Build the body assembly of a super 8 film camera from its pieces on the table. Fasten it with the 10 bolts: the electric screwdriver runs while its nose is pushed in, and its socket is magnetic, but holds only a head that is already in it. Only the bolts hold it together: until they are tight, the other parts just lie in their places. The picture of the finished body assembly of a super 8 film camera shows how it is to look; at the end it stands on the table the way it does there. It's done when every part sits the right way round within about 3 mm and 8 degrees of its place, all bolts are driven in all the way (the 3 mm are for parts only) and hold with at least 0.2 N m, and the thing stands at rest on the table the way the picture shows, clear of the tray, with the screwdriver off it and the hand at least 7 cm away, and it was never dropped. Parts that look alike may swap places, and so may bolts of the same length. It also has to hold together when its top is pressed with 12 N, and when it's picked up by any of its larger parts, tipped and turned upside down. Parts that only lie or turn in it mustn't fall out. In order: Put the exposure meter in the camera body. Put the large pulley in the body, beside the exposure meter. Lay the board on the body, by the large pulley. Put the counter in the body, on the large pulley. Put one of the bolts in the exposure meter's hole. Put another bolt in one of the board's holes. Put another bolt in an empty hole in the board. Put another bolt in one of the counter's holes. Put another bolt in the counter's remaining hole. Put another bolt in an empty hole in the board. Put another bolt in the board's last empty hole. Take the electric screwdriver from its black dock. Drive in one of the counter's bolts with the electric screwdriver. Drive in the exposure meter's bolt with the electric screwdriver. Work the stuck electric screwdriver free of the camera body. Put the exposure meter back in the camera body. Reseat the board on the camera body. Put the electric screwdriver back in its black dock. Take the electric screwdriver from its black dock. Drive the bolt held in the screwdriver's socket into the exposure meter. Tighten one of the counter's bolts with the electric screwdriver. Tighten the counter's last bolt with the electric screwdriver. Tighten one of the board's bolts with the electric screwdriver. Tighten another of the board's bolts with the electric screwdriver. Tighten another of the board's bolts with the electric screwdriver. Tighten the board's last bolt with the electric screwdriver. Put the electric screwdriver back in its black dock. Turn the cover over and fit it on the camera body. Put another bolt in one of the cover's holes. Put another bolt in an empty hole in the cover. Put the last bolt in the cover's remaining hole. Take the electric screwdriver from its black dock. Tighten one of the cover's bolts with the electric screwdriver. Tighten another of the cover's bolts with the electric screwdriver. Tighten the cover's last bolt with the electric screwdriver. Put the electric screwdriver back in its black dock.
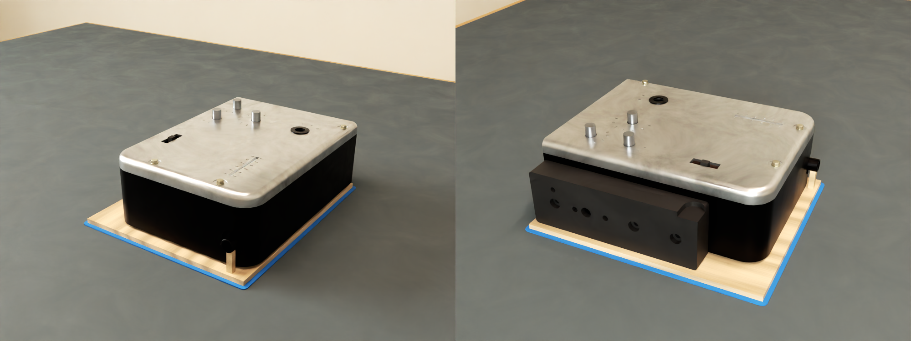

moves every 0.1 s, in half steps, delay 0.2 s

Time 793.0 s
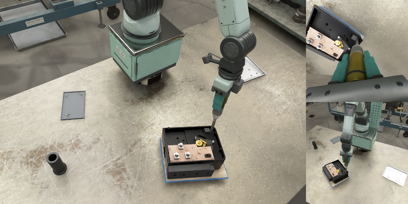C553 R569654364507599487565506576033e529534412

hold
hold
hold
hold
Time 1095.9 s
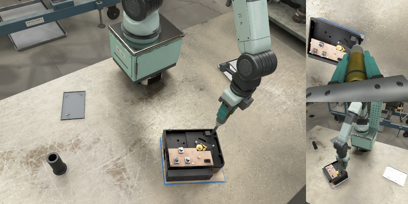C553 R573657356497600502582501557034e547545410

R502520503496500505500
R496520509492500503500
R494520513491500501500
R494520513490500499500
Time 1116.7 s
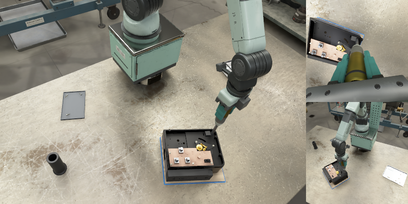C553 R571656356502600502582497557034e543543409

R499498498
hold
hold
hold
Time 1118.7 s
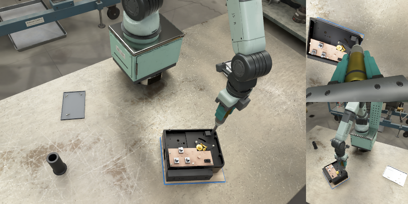C553 R571656355503600503582496557034e542543409

hold
hold
hold
hold
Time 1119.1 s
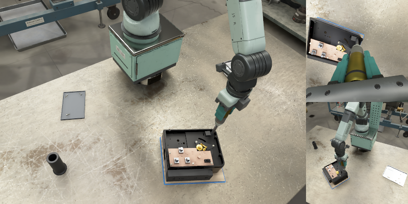C553 R571656356503600503582496557034e542543409

hold
hold
hold
hold
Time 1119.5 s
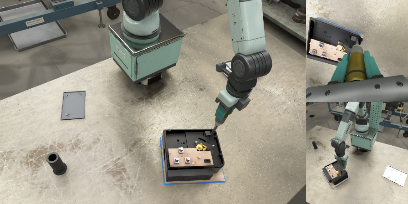C553 R571656355503600503582496557034e542543409

hold
hold
hold
R502496499500500500500
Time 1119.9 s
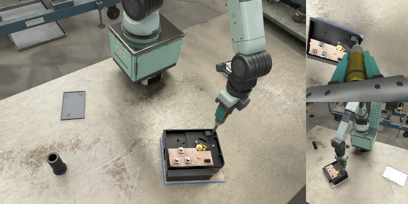C553 R571656355503600503582496557034e542543409

R503494501499500503500
R504492500498500504500
R506492499499500506500
R506492501499500506500
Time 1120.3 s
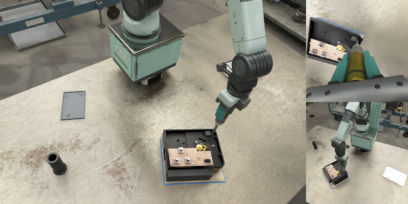C553 R571656356502600503582497557034e543543409

R503492505495500503500
R500492507494500501500
R497492507494500499500
R493492504495500496500
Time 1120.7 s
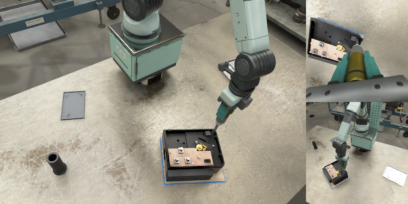C553 R572655356500600502582499557034e544543410

R494492499498500497500
R497492495502498496500
R497492492506498499500
R502492492506500501500
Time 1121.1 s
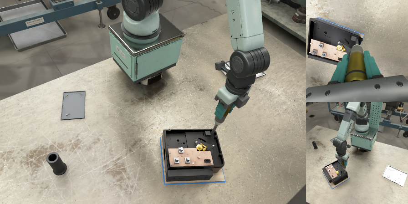C553 R570655357503600500582497557034e542542411

R506492494503500505500
R508492497501500506500
R507492500499500506500
R505492504496500505500
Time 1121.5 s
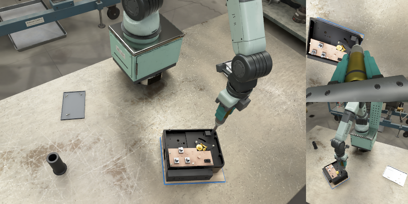C553 R571656355502600504582496557034e543543408

R503492508493500504500
R501492509493500500500
R497492507494500499500
R495492503496500498500
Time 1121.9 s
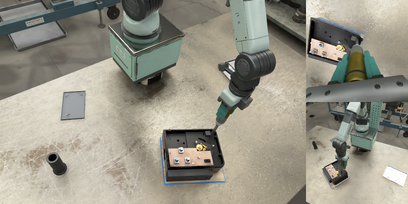C553 R572655356500600501582499557034e544543410

R493492500500500496500
R494492494502500496500
R497492492504500500500
R502492492506500501500
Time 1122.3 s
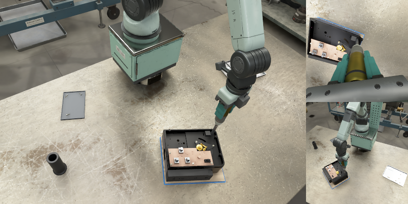C553 R570655357503600500582497557034e542542410

R506494494503500505500
R508492497500500507500
R508492502497500507500
R505492504496500505500
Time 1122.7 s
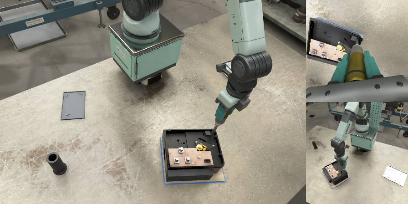C553 R571655355501600504582497557034e543544409

R503492508495498503500
R498492508493498500500
R495492508494500499500
R495492503496500498500
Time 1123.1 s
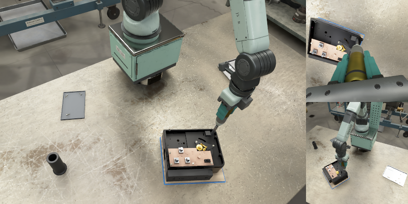C553 R572655356500600501582499557034e544543410

R493492500500500496500
R495492496502500496500
R499492494504500500500
R502492492506500501500
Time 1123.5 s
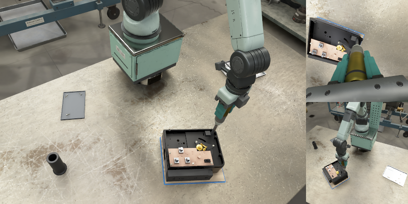C553 R570655357504600500582497557034e541542410

R505492492505500504500
R510492496503500508500
R510492501498500508500
R506492506496500505500
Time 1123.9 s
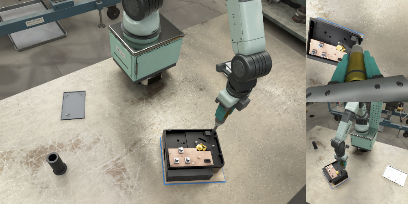C553 R571655355502600504582496557034e543544408

R503492508494500501500
R500492507493500500500
R497492507493500497500
R493492504495498496500
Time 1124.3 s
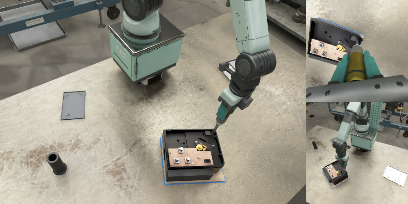C553 R572655356500600501582499557034e544543410

R493492500500498496500
R494492494502500496500
R499492491504500500500
R502492492506500501500
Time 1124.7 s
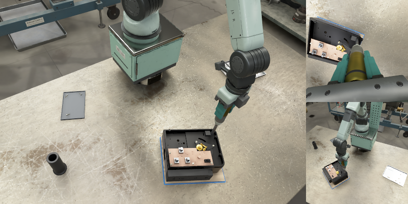C553 R570655356504600501582497557034e541542410

R506492494505500504500e514510500
R508492497501500506500
R510492501498500508500
R506492506496500505500
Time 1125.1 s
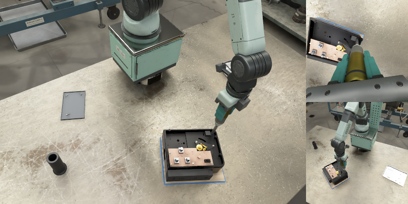C553 R571655355502600504582496557034e544544409

R503492508492500503500
R500492507493500500500
R496492505494500499500
R495492503495500496500
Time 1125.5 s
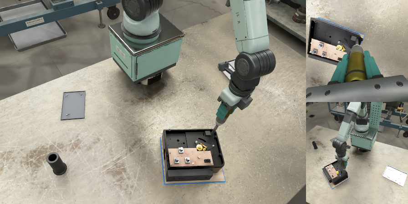C553 R572655356500600501582500557034e545543411

R493492500500500496500
R494492494502500496500
R497492492506498499500
R502492492506498501500
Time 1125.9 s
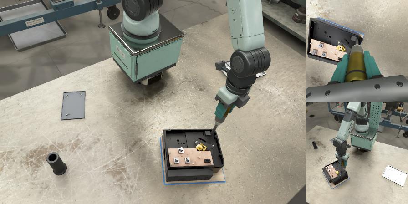C553 R570655357503600500582497557034e542542411

R505494492503500505500
R507494496501500506500
R506492501499500506500
R506492506494500506500
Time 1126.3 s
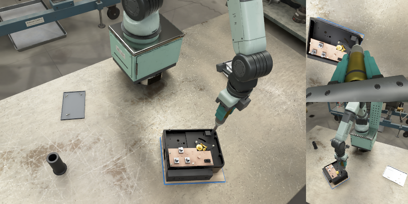C553 R571655355502600504582496557034e543544409

R504492510493500504500
R500494507494500501500
R495494508494500499500
R493494504497500495500
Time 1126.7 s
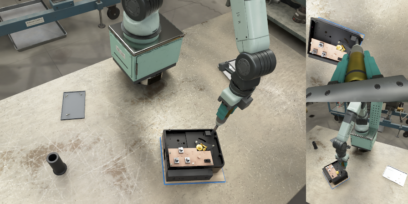C553 R572655356500600501582499557034e544543411

R493494500500500496500
R494494494502500496500
R497494492506500499500
R501494494
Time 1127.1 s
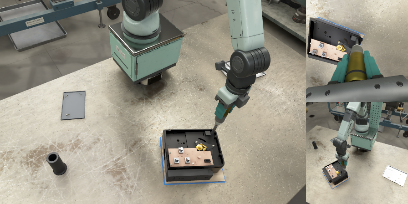C553 R570655357503600500582497557034e542542411

R503494498502500503500
R504494500499500503500
hold
hold
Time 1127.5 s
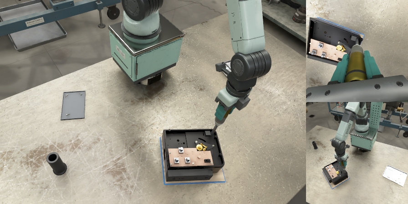C553 R571655356503600503582496557034e543543409

hold
hold
hold
hold
